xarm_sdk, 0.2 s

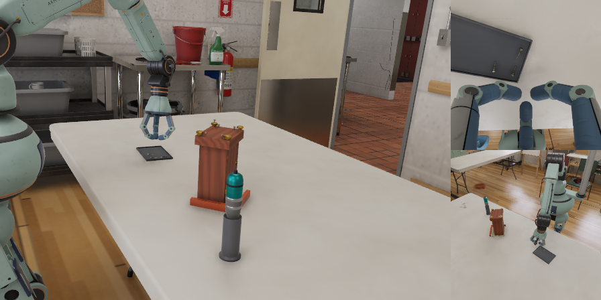R 493 129 76, -13 -17 -98, -29 -94 20, 15, tips 0 -15 132, 13 8 133, -13 8 132. Base. Camera -50 -1214 494, 50 81 -29, 86 -51 6
arm.set_servo_cartesian([493.4, 128.8, 75.9, 168.5, 4.1, -18.1])
arm.set_gripper_position(89)
arm.move_thumb(0.0, -15.2, 132.3)
arm.move_index(13.4, 7.9, 132.6)
arm.move_middle(-13.3, 7.9, 132.1)
base.move(0.0, 0.0, 0.0)

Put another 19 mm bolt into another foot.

arm.set_servo_cartesian([489.9, 152.0, 62.8, 173.2, 4.1, -25.8])
arm.move_thumb(0.0, -15.1, 132.3)
arm.move_index(13.4, 8.1, 132.6)
base.move(-0.1, 0.1, 0.0)
